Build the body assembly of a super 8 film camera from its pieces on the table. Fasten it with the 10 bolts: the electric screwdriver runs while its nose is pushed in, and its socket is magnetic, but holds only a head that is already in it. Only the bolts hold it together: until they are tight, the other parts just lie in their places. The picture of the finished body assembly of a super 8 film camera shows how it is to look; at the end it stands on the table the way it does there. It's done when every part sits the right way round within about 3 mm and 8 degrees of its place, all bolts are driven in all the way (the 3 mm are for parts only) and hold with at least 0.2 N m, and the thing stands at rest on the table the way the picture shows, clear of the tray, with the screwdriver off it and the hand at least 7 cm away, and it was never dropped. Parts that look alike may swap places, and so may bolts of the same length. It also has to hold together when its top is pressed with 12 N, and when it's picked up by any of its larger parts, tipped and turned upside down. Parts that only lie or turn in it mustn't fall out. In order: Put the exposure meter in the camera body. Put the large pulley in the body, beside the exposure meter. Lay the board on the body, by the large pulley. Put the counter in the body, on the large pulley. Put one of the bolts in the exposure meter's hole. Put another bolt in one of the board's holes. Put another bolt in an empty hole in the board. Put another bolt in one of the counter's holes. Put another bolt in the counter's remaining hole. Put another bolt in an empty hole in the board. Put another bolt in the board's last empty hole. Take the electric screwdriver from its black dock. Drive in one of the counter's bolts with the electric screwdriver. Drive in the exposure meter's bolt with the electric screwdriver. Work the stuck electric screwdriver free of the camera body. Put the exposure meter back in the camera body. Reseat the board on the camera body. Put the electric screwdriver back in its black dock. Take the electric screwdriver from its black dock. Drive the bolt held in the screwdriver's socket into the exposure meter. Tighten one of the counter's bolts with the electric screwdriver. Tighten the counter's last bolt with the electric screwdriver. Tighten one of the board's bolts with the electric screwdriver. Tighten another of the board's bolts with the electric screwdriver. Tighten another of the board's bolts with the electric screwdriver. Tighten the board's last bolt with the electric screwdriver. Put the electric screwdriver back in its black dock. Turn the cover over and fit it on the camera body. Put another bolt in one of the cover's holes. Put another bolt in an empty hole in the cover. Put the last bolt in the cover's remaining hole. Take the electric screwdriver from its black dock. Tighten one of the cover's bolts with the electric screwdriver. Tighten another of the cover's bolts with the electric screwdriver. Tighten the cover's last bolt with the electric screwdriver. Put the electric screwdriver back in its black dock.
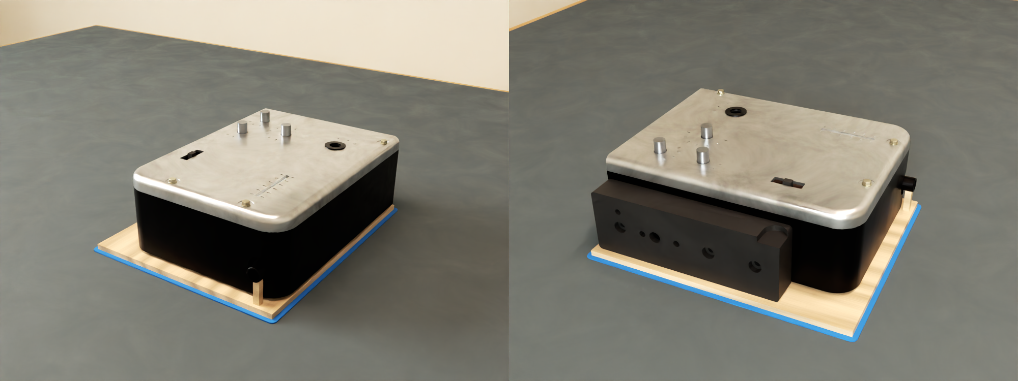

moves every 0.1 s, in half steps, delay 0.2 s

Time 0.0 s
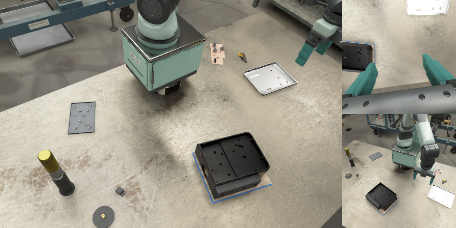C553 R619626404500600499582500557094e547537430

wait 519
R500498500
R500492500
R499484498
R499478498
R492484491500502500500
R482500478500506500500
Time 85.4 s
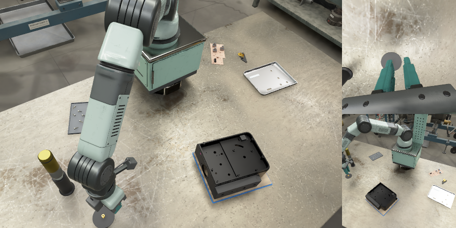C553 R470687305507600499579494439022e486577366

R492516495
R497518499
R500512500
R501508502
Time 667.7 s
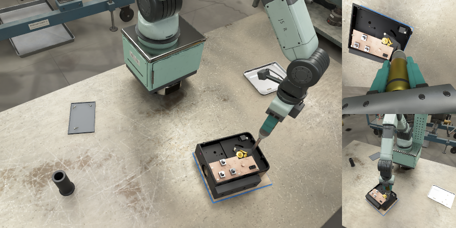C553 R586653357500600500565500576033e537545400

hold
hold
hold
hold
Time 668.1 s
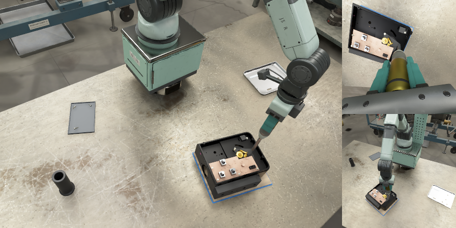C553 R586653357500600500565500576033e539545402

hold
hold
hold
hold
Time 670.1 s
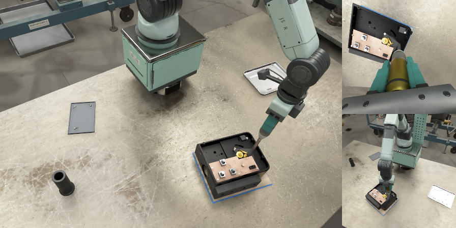C553 R586653357500600500565500576033e539545402

hold
hold
hold
hold
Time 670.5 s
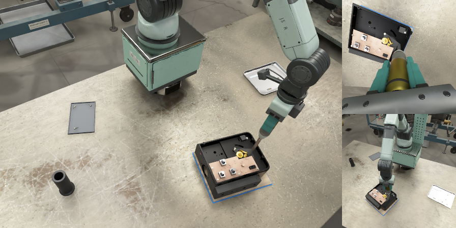C553 R586653357500600500565500576033e539545402

hold
hold
hold
hold
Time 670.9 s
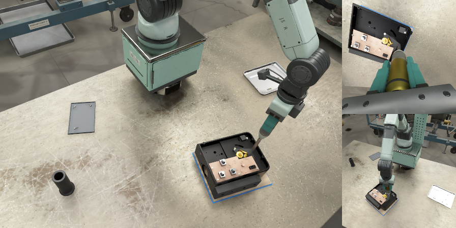C553 R586653357500600500565500576033e539545402

hold
hold
hold
hold
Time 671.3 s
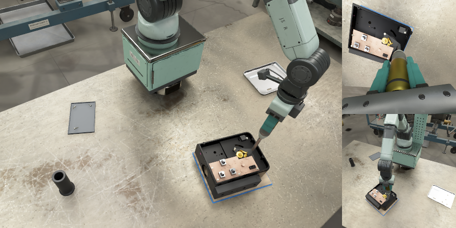C553 R586653357500600500565500576033e539545402

hold
hold
hold
hold
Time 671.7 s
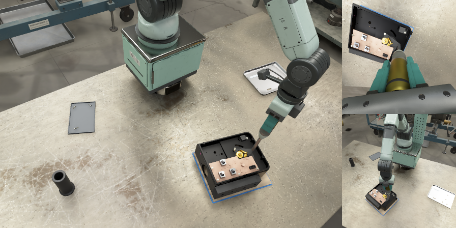C553 R586653357500600500565500576033e539545402

hold
hold
hold
hold
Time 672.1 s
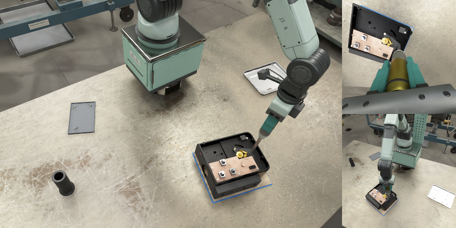C553 R586653357500600500565500576033e539545402

hold
hold
hold
R498502501
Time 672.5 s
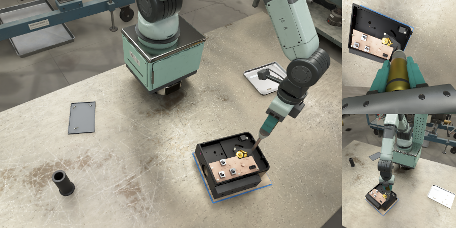C553 R586653357500600500565500576033e539545402

R498496501
R498482501
R500458500
R498436501
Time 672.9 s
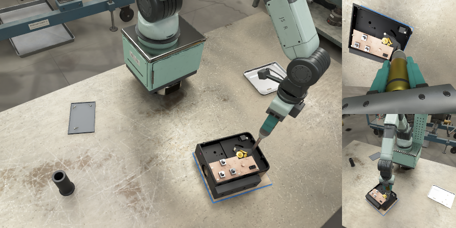C553 R586653357500600499565500576033e539545402

R498430504
R487434513
R473450529
R462470538
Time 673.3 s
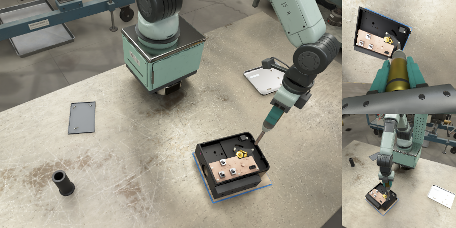C553 R585642358500600500565500576033e535540406

R460486541
R467502534
R480514522
R491526508
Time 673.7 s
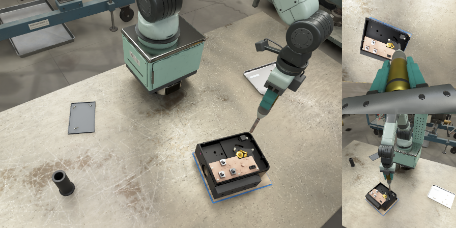C553 R578635365500600499565500576033e528533414

R497540502
R500548500
R500552500
R500548500
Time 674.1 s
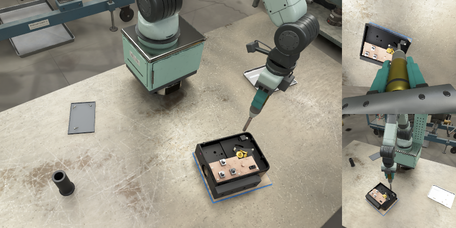C553 R575642368500600500565500576033e529534412

R500540500
R500530500
R500516500
R500506500
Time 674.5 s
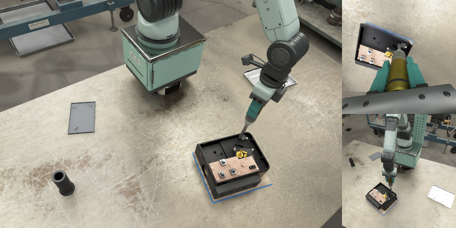C553 R575653368500600500565500576033e533538409

hold
hold
hold
hold
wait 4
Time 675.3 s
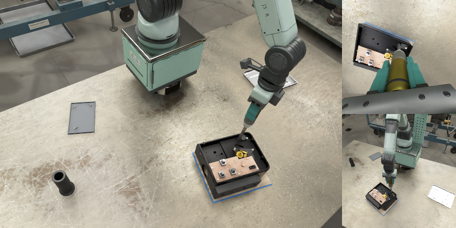C553 R575654368500600500565500576033e533538408

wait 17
R503498501
hold
R504498502498500501500
hold
hold
hold
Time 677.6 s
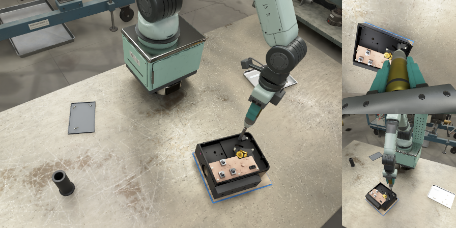C553 R576654368500600499565501576033e534538409

R500496500
R499494498
hold
hold
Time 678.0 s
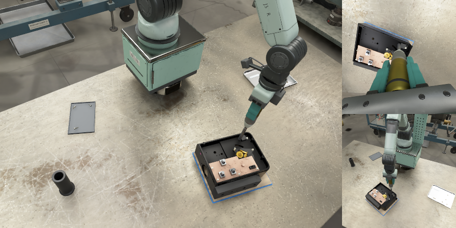C553 R576654368500600499565501576033e534538409

hold
hold
hold
hold
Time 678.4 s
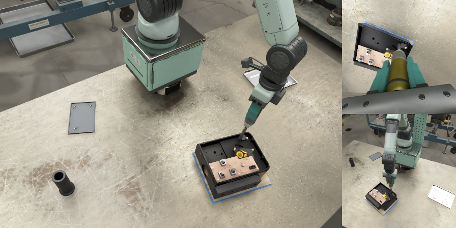C553 R576654368500600499565501576033e533538409

R500496500
R500492500
R501488502
R503482501
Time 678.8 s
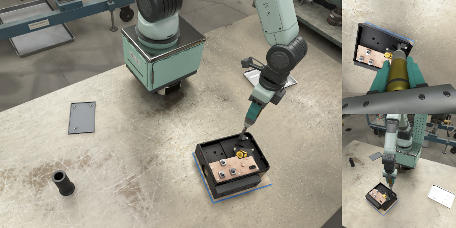C553 R576653368500600499565501576033e533538409

R512480500
R529484498
R539492499
R539496499502498499500
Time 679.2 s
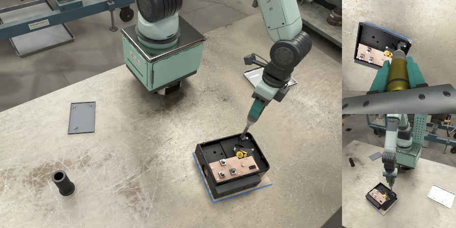C553 R578650368500600499565501576033e533537410

R531498500
R519498500
hold
hold
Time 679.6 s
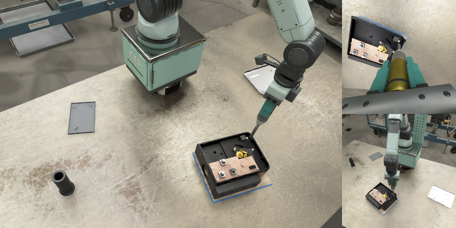C553 R585649368500600500564500577033e536539409

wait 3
R500500500
hold
R500498500
hold
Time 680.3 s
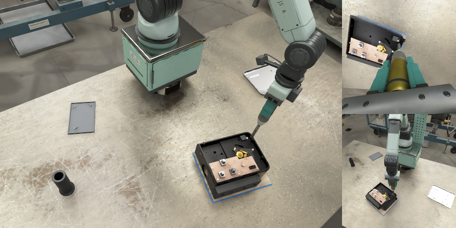C553 R585650368500600500564500577033e537540409

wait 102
R500492500
R500484500
R500464500
R500448500
R490440499
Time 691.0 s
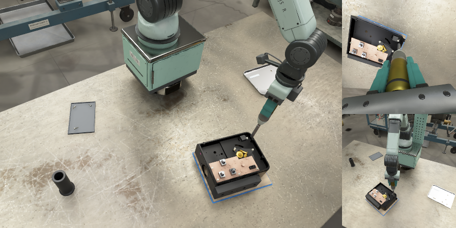C553 R585648368500600500564500577033e536539409

R477448500
R462464500
R453484501
R462502500
